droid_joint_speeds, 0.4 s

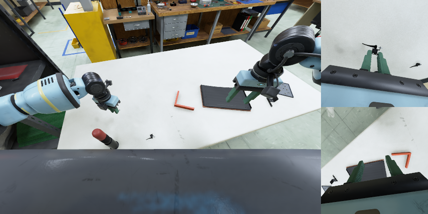R joints 137 63 -116 119 -80 83 -121, 417 -311 1021, 0 0 -100, 11 99 0, 59. L joints 88 51 -84 104 74 -80 37, 471 256 853, 2 -4 -100, -29 -96 3, 17. Torso joints 458. Base. Head 0 56. Camera 153 0 1362, 56 0 -83, 0 -100 0

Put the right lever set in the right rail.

[0.00, 0.00, 0.00, 0.00, 0.00, 0.00, 0.00, 0.46, 0.08, 0.03, 0.07, 0.07, 0.08, -0.12, 0.02, 0.88, 0.000, 0.000, 0.000, 0.000, 0.00, 0.00]
